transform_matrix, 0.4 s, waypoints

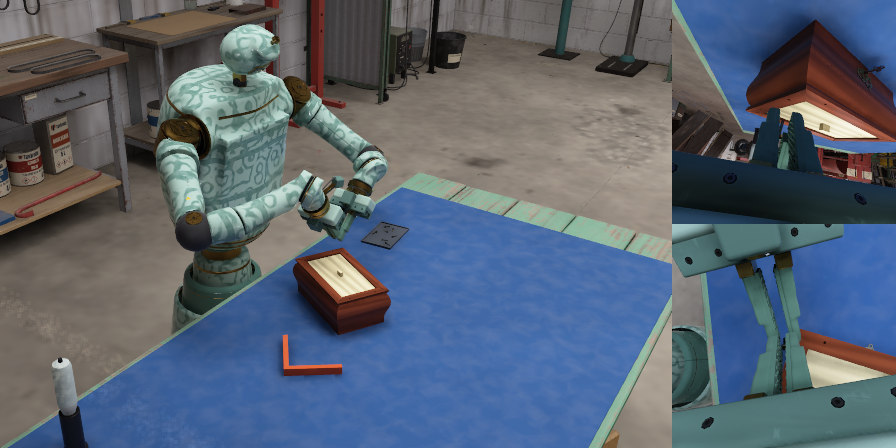R 447 -51 151, 0 59 -81, 100 0 0, 6. L 448 -30 134, -1 -73 -69, 100 0 -1, 11. Base. Camera 1428 -1550 1087, -48 75 -45, 83 55 2
right matrix: 0.003 1.000 0.002 0.447 0.810 -0.003 0.586 -0.051 0.586 0.000 -0.810 0.151; gripper: 0.006
left matrix: -0.003 1.000 -0.007 0.448 0.688 -0.003 -0.726 -0.030 -0.726 -0.007 -0.687 0.134; gripper: 0.011
base: 0.000 0.000 0.000

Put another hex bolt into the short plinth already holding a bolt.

right matrix: 0.004 1.000 0.001 0.449 0.812 -0.003 0.583 -0.057 0.583 -0.002 -0.812 0.153; gripper: 0.000
left matrix: -0.004 1.000 -0.005 0.447 0.688 -0.001 -0.726 -0.022 -0.726 -0.007 -0.688 0.139; gripper: 0.017
